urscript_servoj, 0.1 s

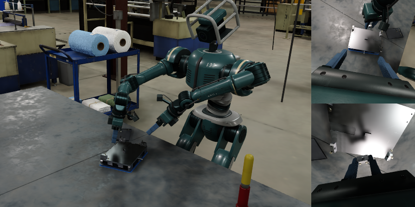R joints 68 21 -69 71 -123 94 -94, 578 -150 97, 13 -13 -98, 66 75 -1, 31. L joints -65 144 51 100 132 -26 -35, 518 60 208, 24 -62 -74, -94 -35 0, 90. Torso joints 372. Base. Camera 1496 991 816, -68 -65 -34, -70 72 3
servoj([1.1921, 0.3698, -1.2068, 1.2429, -2.1552, 1.6493, -1.6412]) # right
rq_move(182) # right
servoj([-1.1318, 2.5129, 0.8935, 1.7504, 2.3083, -0.4518, -0.6041]) # left
rq_move(46) # left
set_torso([0.372])
set_base([0.000, 0.000, 0.0000])

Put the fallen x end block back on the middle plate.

servoj([1.2087, 0.3303, -1.2221, 1.2273, -2.1500, 1.5940, -1.8065]) # right
rq_move(210) # right
servoj([-1.1311, 2.5122, 0.8939, 1.7508, 2.3089, -0.4526, -0.6041]) # left
